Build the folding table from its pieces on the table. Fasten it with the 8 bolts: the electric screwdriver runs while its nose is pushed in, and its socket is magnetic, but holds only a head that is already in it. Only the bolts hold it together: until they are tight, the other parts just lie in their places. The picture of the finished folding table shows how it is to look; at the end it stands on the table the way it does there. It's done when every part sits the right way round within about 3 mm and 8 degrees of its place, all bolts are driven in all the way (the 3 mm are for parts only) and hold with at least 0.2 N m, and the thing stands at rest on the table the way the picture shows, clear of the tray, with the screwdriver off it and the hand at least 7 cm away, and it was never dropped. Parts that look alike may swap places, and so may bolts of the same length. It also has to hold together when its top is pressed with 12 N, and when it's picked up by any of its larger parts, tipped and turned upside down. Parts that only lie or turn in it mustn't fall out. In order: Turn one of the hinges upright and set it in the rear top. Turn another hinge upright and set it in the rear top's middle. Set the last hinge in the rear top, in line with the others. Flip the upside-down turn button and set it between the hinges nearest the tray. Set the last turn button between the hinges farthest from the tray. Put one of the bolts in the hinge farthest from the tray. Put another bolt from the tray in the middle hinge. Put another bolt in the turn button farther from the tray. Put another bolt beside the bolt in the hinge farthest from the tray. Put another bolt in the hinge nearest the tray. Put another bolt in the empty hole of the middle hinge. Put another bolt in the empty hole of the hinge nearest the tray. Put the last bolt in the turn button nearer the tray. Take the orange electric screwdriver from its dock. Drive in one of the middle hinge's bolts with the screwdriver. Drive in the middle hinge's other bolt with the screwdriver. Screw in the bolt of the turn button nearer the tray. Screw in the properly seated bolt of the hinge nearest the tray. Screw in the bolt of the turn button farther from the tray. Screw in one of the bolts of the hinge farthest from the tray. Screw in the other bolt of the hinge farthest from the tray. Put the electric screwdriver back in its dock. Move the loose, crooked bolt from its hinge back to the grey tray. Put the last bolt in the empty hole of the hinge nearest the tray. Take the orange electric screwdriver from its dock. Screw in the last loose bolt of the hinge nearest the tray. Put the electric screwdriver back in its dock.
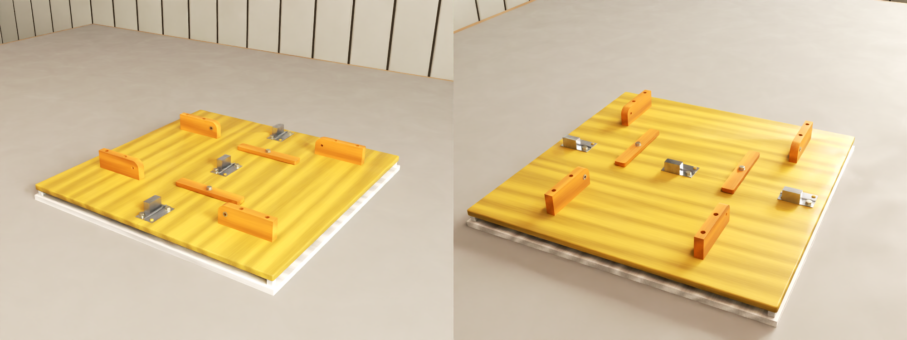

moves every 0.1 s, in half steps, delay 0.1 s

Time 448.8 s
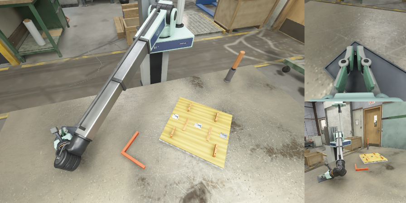C551 R382665333443535574579498561007e425638313

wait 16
R500498500
R500496500
R500488500
R500482500
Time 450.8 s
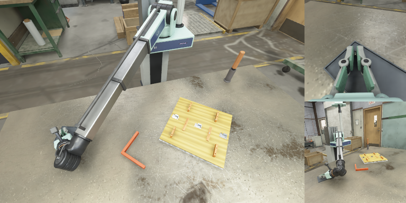C551 R382665333443535574579498561006e425637313

R507472500499500498500
R517466501497500495500
R537460502495500492500
R560456504491498487500
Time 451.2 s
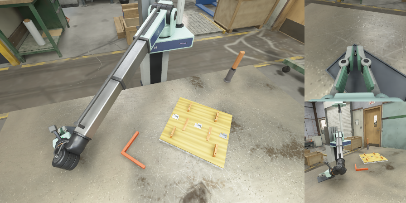C551 R383661333444537574579498561006e427631313

R587454506488498482500
R609454506483496478500
R625460510481496474500
R632464510482496471500
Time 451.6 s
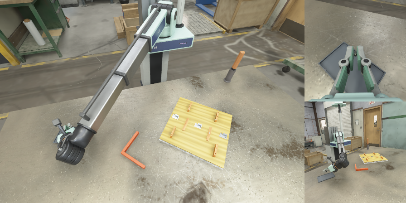C551 R397653334447547570578494563006e440619318

R636468512482496471500
R635472510480496470500
R638476511479494471500
R640480510479494471500
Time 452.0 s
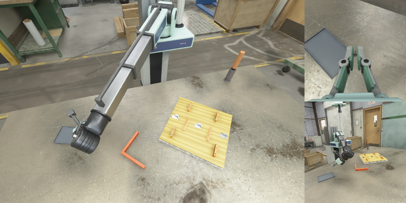C551 R419648336453563563575489566006e456607324

R640482510479494471500
R640484510479494471500
R637486509479492471500
R639488508477492472500
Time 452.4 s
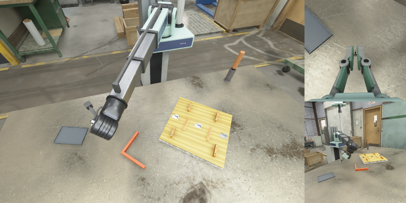C551 R442646337462576553570486570006e472598332

R639490508477492472500
R640494510478492474500
R640496510478492474500
R641496509475492473500
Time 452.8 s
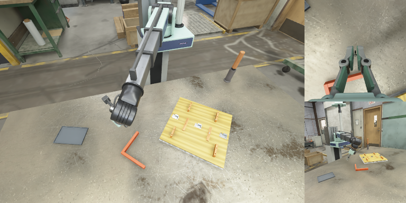C551 R464644338472587541564485575006e487592341

R641500509475492473500
R640500507475490473500
R639502508475490473500
R637504506475490473500
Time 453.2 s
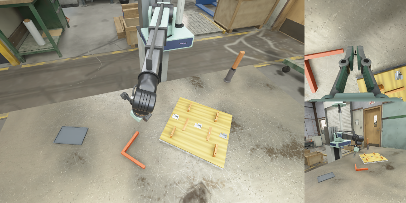C551 R487644339483595528558487581006e501588350

R639506508475490476500
R641510509475490476500
R640514510475490476500
R637518509475490476500
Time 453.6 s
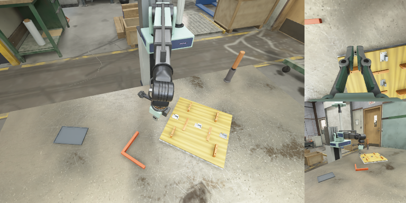C551 R510645340495599514551491585006e514587359

R631524508475490476500
R626528507474490479500
R610534508478492481500
R588540507483494485500
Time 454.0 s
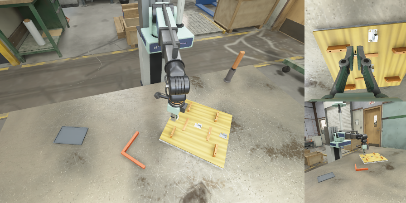C551 R531649341507600500546497589006e526591368

R560540504488496489500
R534536502
R517528501
R507520500
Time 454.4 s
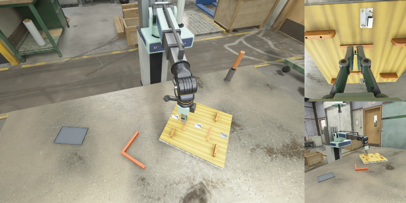C551 R541655342512599494544500590006e530596371

R503512501
hold
hold
hold
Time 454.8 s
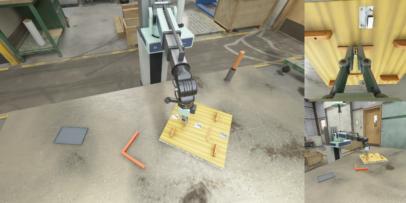C551 R542657342513599493543500590006e531597372

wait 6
R500502500
R498504501499500498500
R498506501
hold
R499504498
